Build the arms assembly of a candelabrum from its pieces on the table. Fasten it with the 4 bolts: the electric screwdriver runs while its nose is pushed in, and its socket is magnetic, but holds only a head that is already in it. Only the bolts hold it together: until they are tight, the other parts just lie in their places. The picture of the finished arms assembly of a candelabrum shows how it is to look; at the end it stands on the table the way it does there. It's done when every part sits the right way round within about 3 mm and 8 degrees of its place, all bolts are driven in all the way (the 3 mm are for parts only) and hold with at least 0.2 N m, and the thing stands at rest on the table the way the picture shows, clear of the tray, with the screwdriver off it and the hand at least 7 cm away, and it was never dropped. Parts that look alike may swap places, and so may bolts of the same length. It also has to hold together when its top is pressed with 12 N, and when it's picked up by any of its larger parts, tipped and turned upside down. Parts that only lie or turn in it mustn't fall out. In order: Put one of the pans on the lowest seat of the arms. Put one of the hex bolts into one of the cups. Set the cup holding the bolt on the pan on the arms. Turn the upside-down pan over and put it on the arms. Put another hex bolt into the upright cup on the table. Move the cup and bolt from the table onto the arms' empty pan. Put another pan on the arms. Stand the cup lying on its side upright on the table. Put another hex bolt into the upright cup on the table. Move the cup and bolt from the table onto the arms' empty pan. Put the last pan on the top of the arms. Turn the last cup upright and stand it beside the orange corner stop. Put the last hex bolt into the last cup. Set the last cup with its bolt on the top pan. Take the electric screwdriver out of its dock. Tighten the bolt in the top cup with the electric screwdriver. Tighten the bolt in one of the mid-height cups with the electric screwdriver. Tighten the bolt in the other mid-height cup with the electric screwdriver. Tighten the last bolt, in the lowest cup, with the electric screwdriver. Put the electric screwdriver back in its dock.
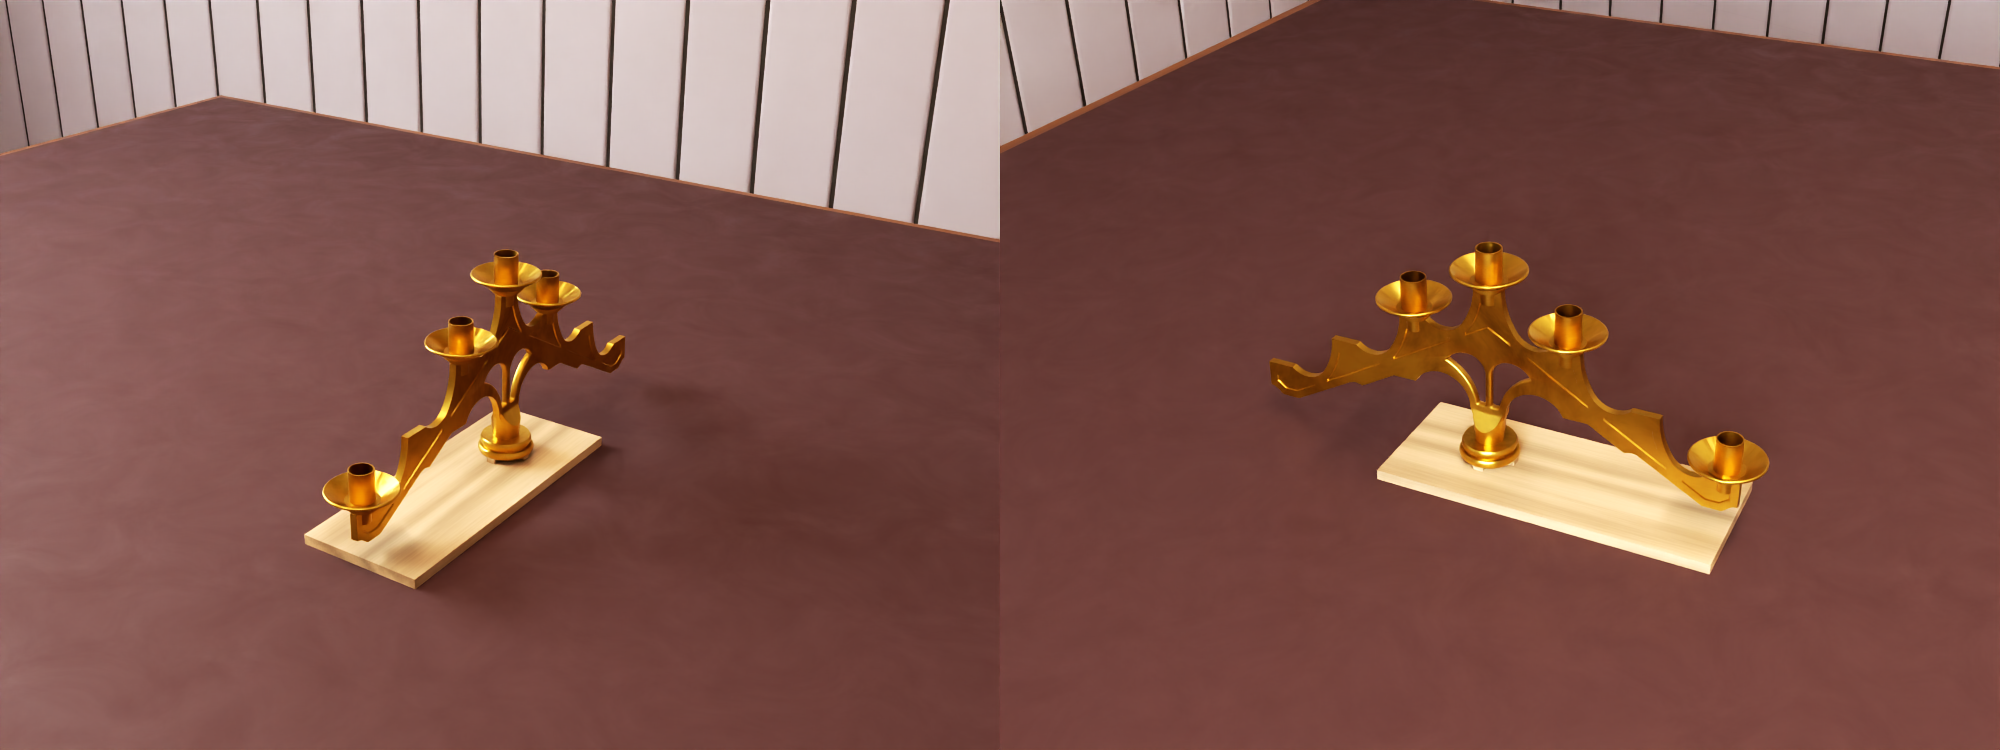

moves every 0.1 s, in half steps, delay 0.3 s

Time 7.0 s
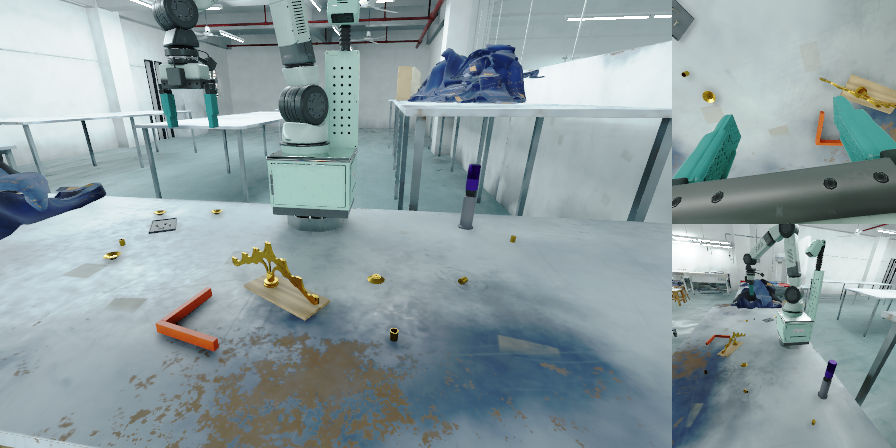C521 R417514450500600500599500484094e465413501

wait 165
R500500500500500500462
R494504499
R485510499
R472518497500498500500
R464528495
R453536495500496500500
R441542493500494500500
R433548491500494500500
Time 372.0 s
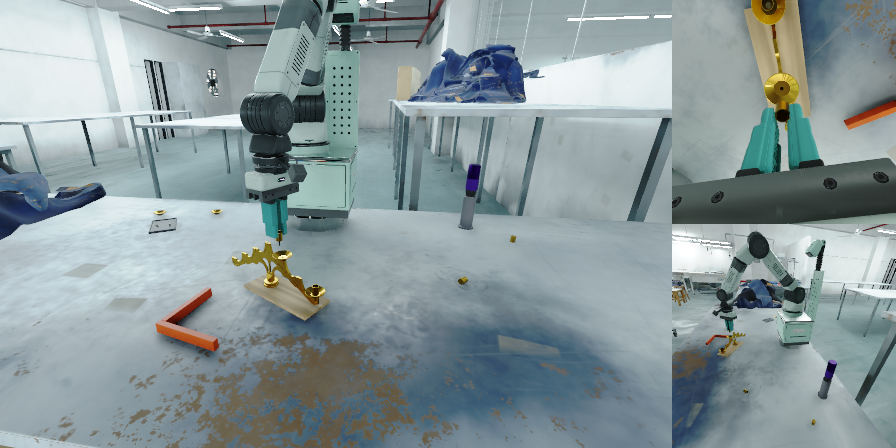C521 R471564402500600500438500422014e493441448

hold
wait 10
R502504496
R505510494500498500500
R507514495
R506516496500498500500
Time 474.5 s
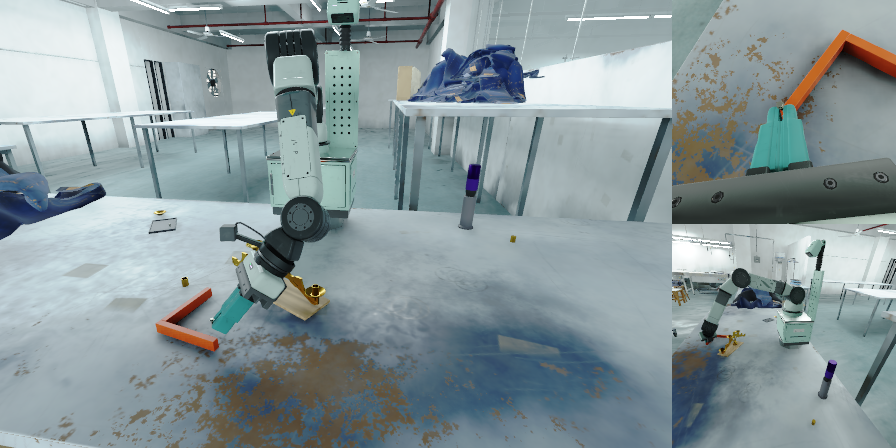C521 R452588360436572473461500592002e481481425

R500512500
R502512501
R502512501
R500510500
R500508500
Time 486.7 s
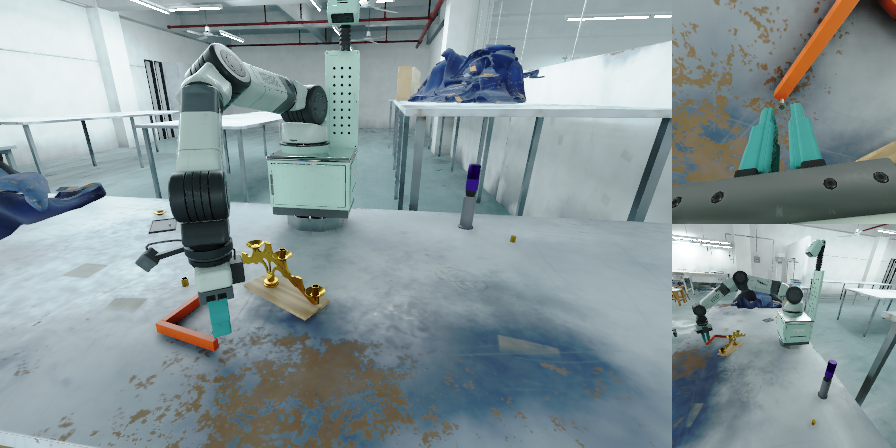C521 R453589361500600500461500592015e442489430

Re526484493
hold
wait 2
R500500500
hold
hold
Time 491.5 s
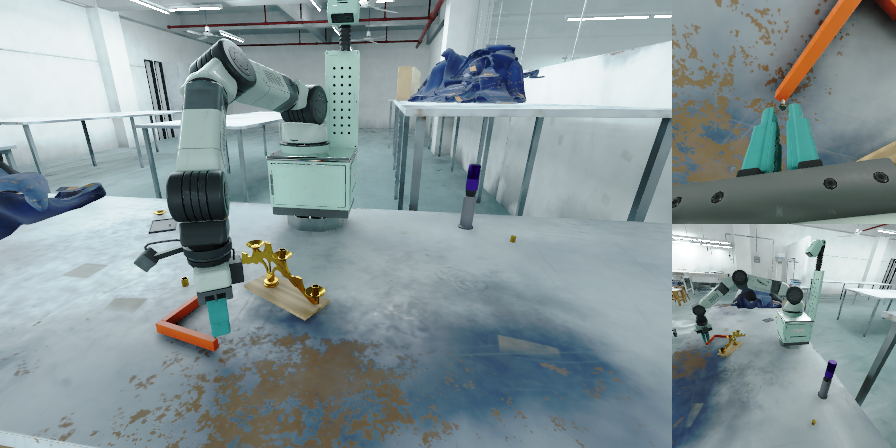C521 R453589361500600500461500592009e445487430

R500500500500500500497
R500500500500500500497
hold
hold
R500500500500500500508
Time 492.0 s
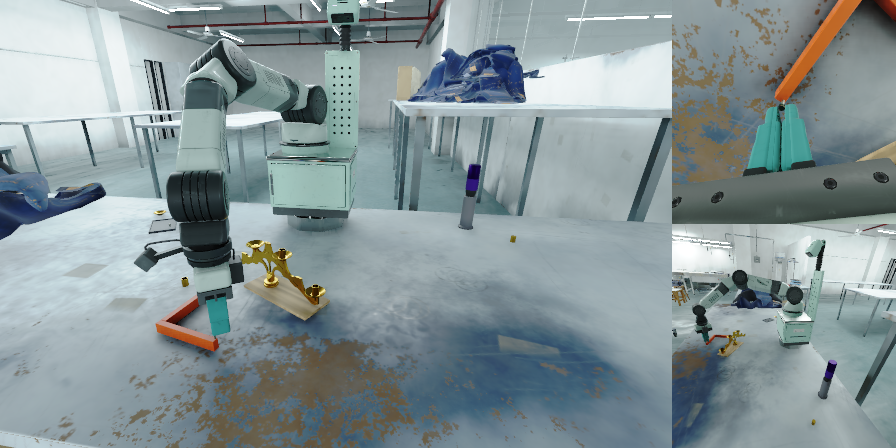C521 R453589361500600500461500592006e445487430

hold
hold
hold
hold
hold
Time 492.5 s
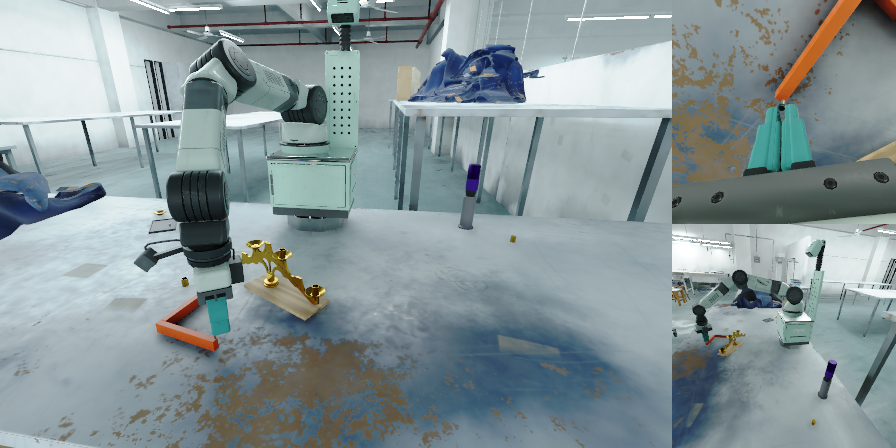C521 R453589361500600500461500592006e445487430

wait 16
R500496500
R500486500
R495478506500504500500
R485476521500508500500
R474476538500512500500
R468476551501518498500
R461476559503526499500
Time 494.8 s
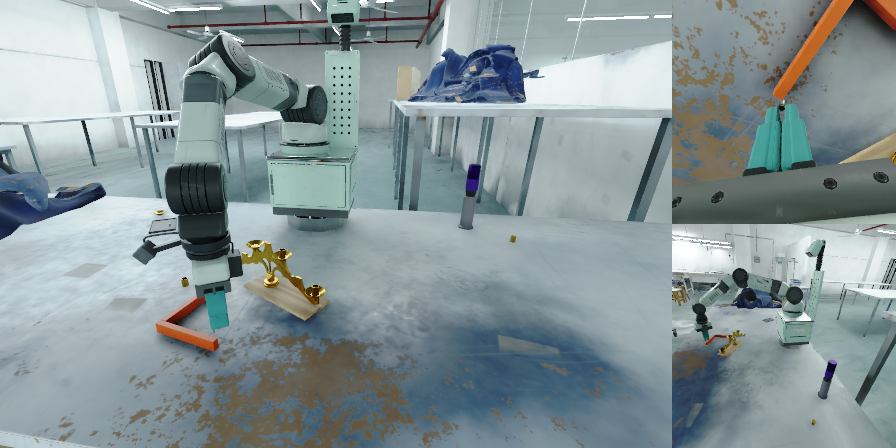C521 R452585363500600499464501593006e444482431

R456476565502532501500
R455480567500534500500
R451486567500536500500
R452492565501536498500
R451496567501536498500
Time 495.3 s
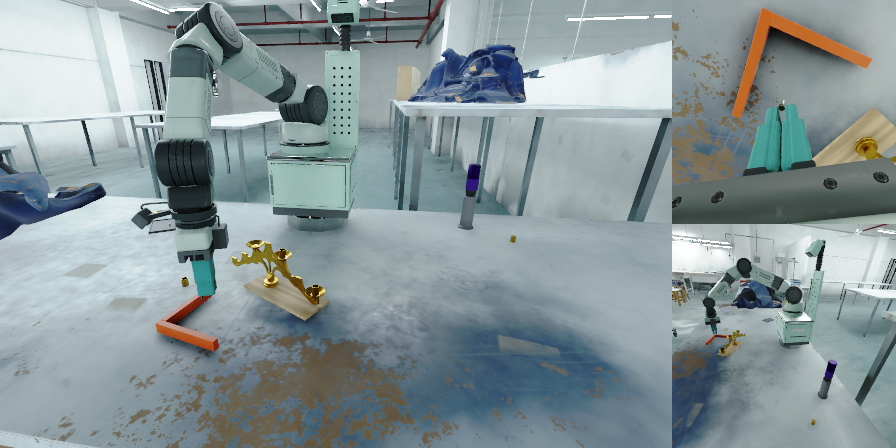C521 R441579379500600499489501599006e436466441

R456502565502534501500
R455508567502534501500
R459512560500528500500
R461516555500524500500
R469518545500518500500
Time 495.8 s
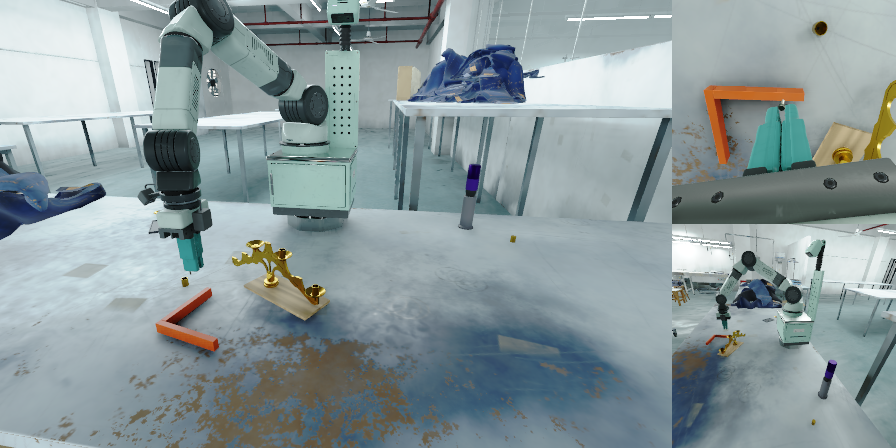C521 R428579397500600500522500597006e431457450

R479520532500512500500
R487520522500508500500
R495518511
R497514501
R499510497
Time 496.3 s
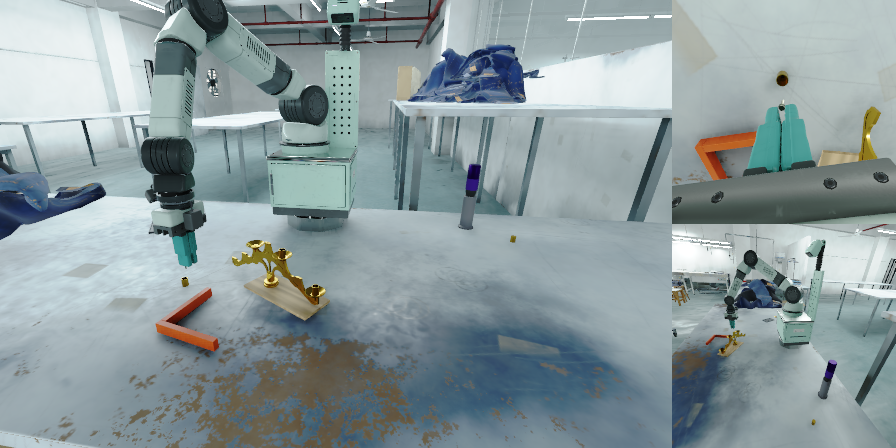C521 R420584408500600500538500593006e427457453

R500508500
R500504500
hold
hold
hold
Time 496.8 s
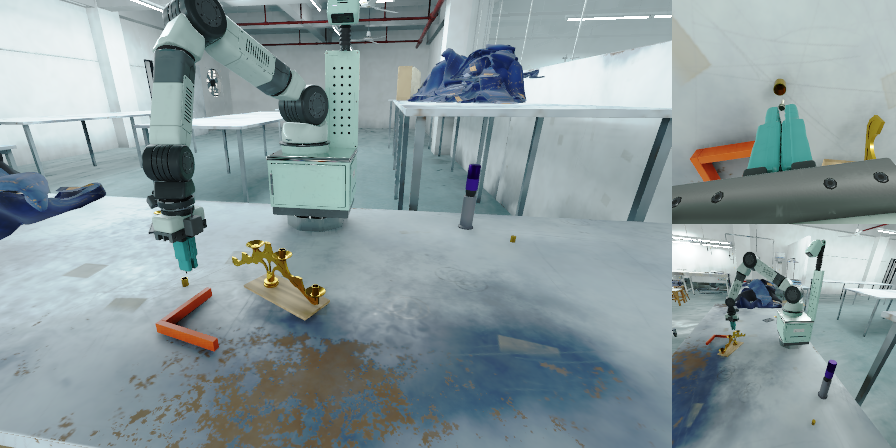C521 R420586408500600500538500593006e427459452

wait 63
R497502501
R493508501500496500500
R490514502500494500500
R492516503500492500500
R495518502500492500500
R498520499
R498520499500498500500
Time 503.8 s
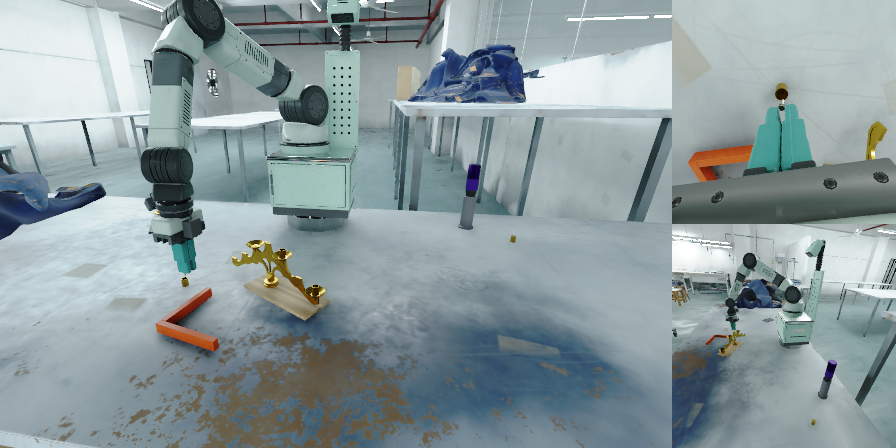C521 R418588409500600500535500594006e425461452

R500514500
R500508500
hold
R500502500
hold
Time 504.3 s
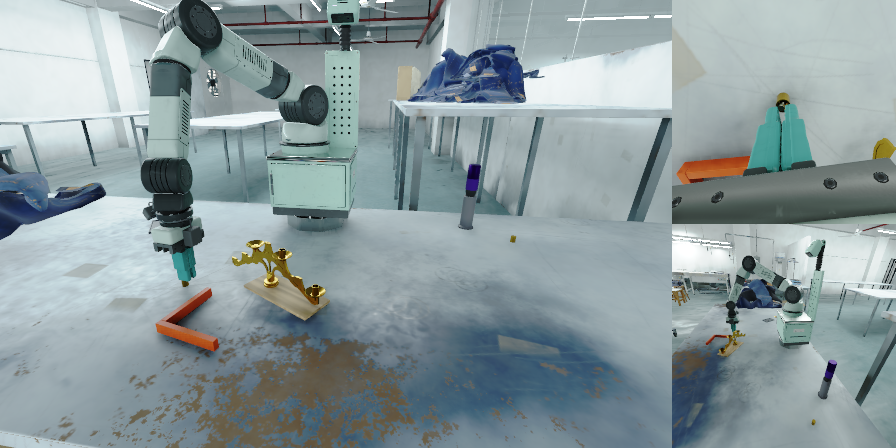C521 R418593409500600500531500595006e424464450

hold
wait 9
R500500500500500500515
R500500500500500500506
hold
hold
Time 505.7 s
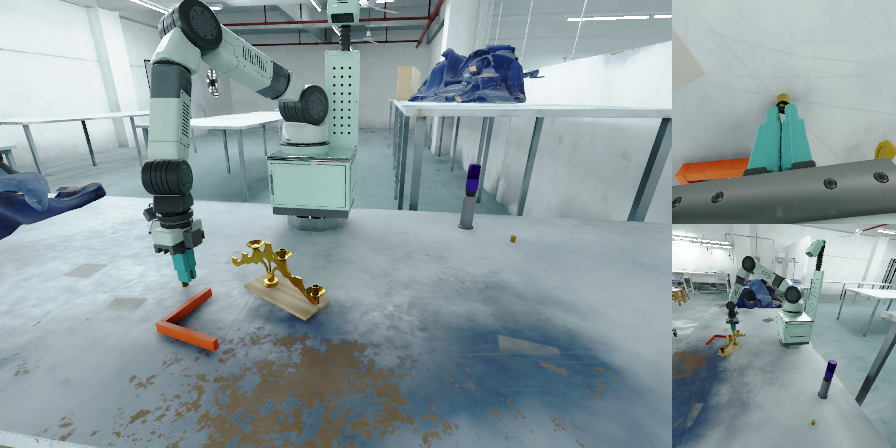C521 R418593409500600500531500595006e424465450

hold
hold
hold
hold
hold
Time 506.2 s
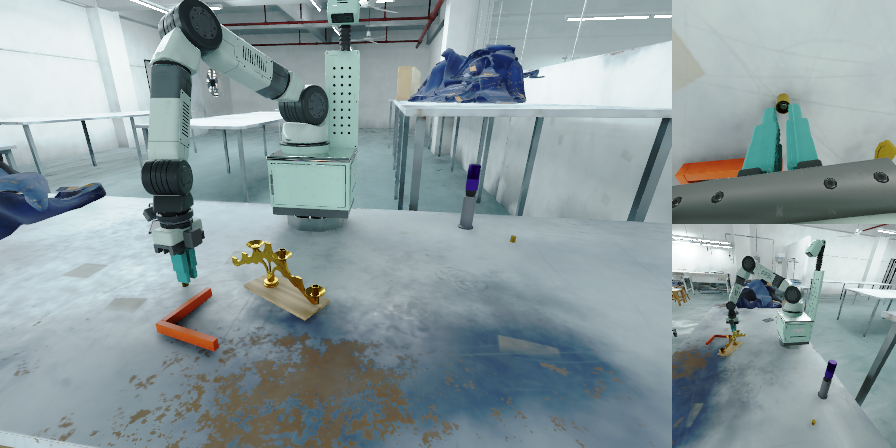C521 R418593409500600500531500595012e424465450

hold
hold
hold
hold
hold
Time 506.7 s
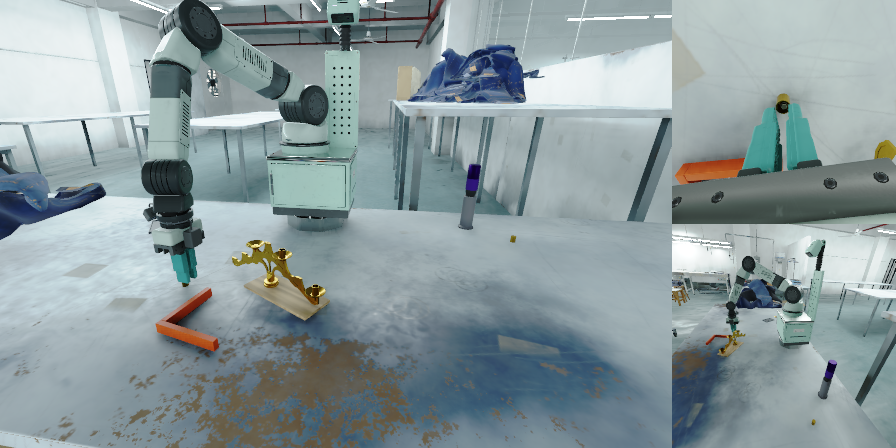C521 R418593409500600500531500595012e424465450

hold
hold
hold
hold
hold
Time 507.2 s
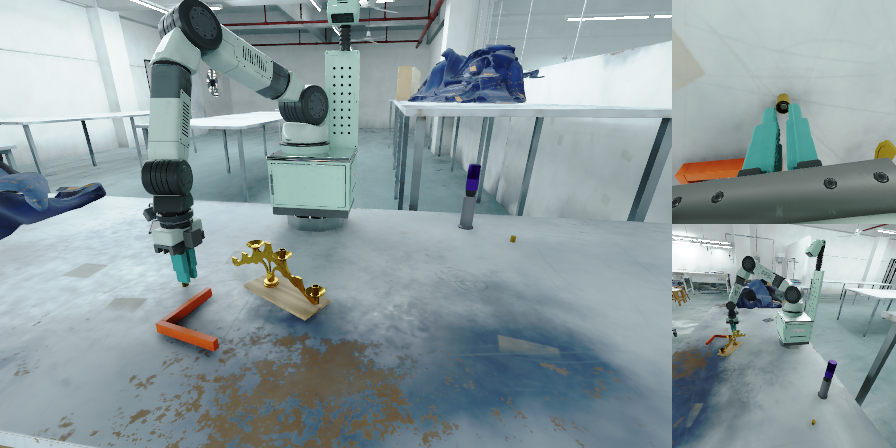C521 R418593409500600500531500595012e424465450

hold
hold
hold
R499496502500500500514
R496488503
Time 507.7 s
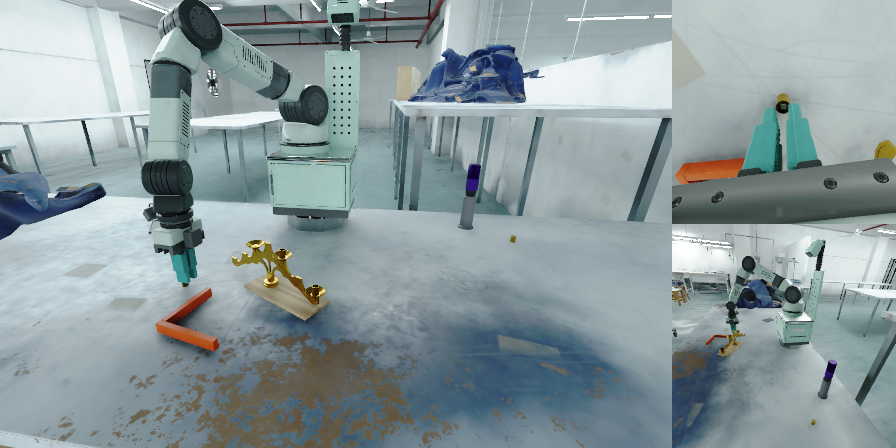C521 R418593409500600500531500595012e424465450

R495492502
R495508502
R496516503
R499514502
R500510500
R500508500
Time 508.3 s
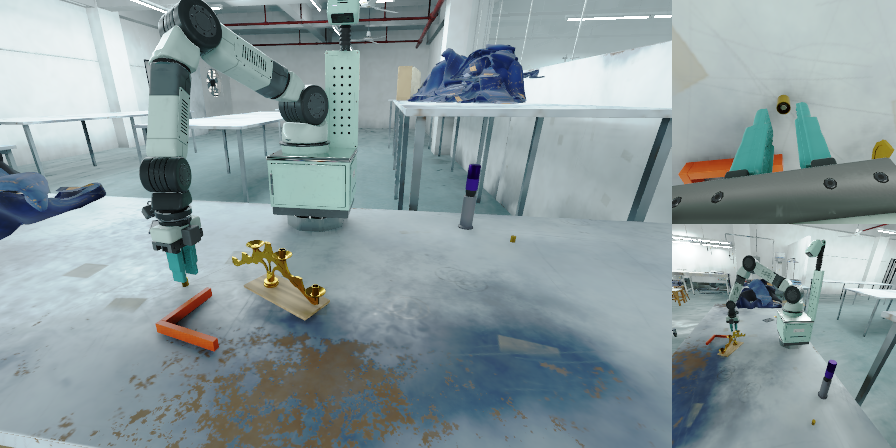C521 R417593409500600500531500595026e423465451

hold
R500502500
R500500500500500500497
hold
R500500500
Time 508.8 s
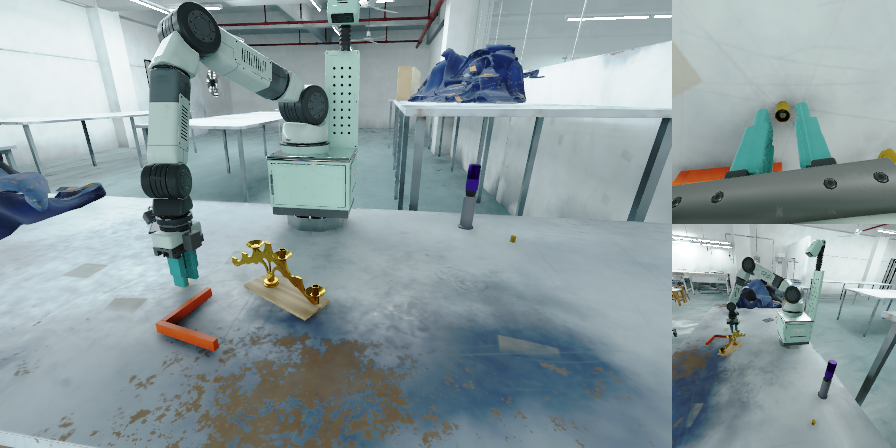C521 R417596409500600500531500595026e423466450

R500500500500500500497
hold
R500500500500500500497
hold
R500500500500500500497
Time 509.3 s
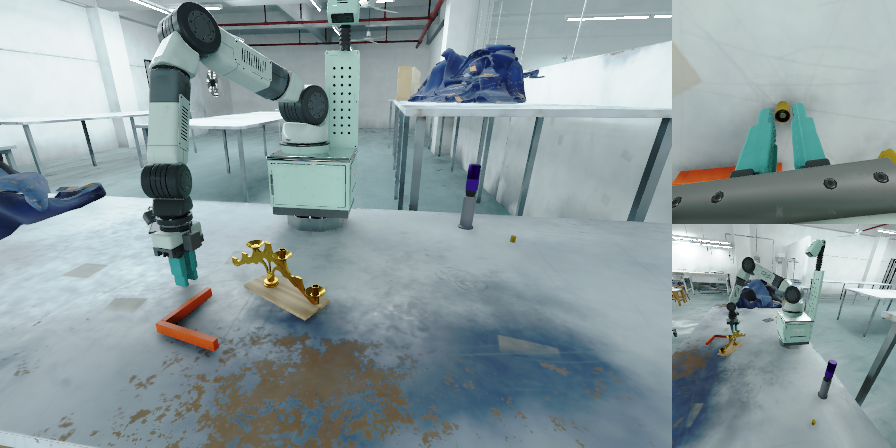C521 R417596409500600500531500595020e423466450

hold
R500500500500500500497
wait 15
R499494502
R499486502
R500480500
R500478500
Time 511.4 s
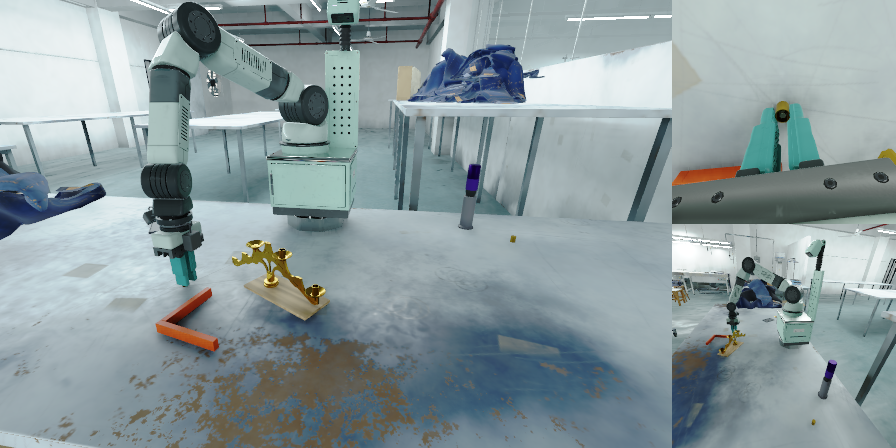C521 R417595409500600500531500595014e423466450

R500480500
R502486501
R502490501
R500488500
hold
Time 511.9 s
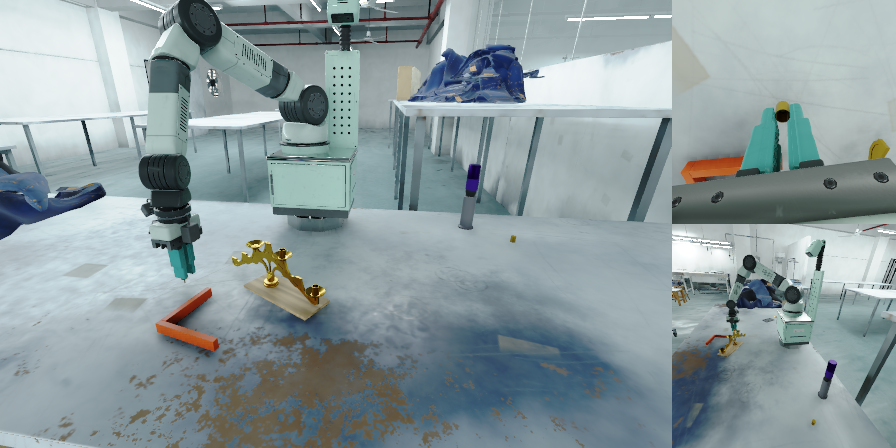C521 R417590410500600500531500595014e424462452

hold
R500500500
hold
hold
hold
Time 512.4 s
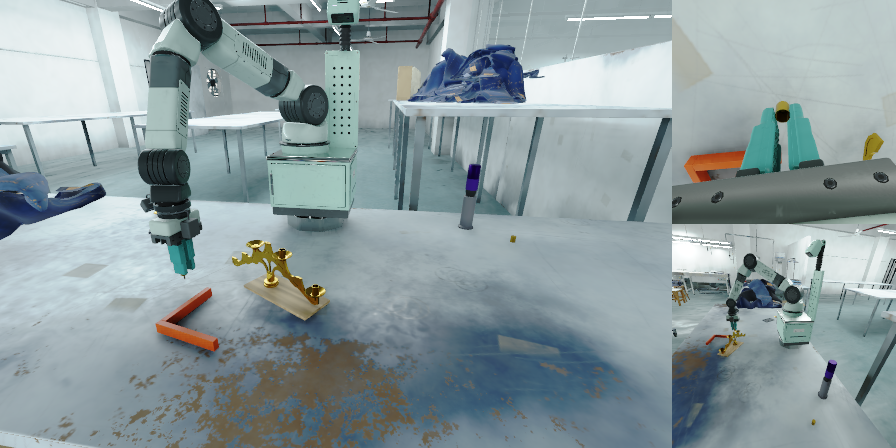C521 R417588410500600500531500595014e424461453

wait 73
R504496502
R511490510500502500500
R517482520500504500500
R522476527500504500500
R532470534500508500500
R540462540500510500500
R550454543500514500500
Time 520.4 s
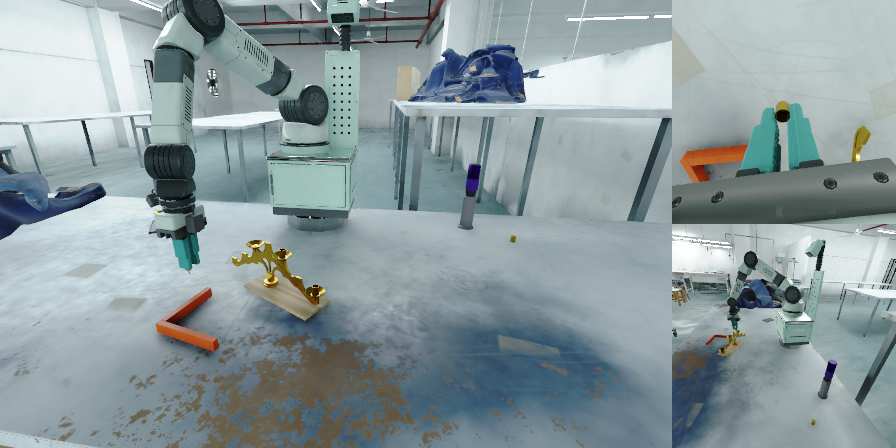C521 R420585413500600500533500594014e426456454

R561448539500518500500
R572446527503520499500
R580446509503520499500
R585450491500520500500
R578460474500518500500
